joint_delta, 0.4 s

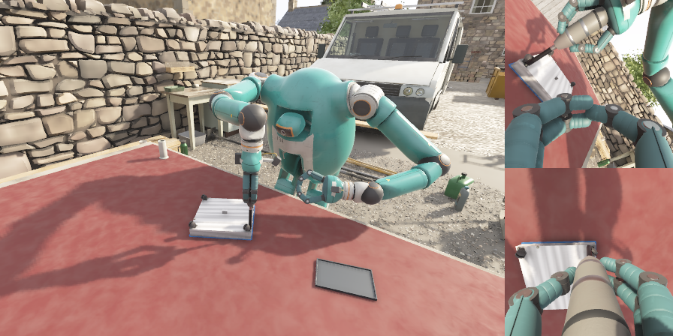R joints 102 14 -65 60 79 -94 29, 531 89 914, 3 0 -100, 81 59 2, 24, tips 0 -21 145, 12 21 146, -12 19 146. L joints 0 56 -11 121 -36 31 -132, 378 162 904, 46 -89 -1, -47 -25 84, 0, tips 0 5 130, 12 -4 130, -12 -4 131. Torso joints 447. Base. Camera 1048 486 1312, -72 -55 -43, -61 79 2

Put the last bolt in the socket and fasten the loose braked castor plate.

R499502501501501499499485t500521491i500479491m500486494 L500500500500500500500501t500500500i500500500m500500500
